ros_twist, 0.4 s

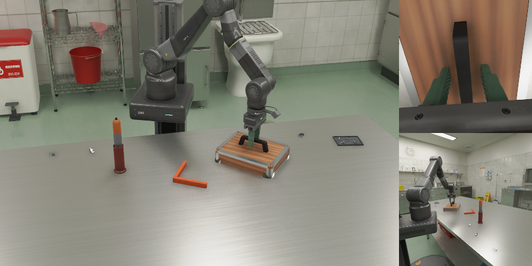R 382 447 85, 0 0 -100, 92 -39 0, 40. Base. Camera 2076 449 1005, -88 -11 -47, -14 99 1

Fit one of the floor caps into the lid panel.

twist: {linear: {x: 0.000, y: 0.000, z: 0.019}, angular: {x: 0.00, y: 0.00, z: 0.00}}
gripper: {position: 0.040}
cmd_vel: {linear: {x: 0.000, y: 0.000}, angular: {z: 0.000}}
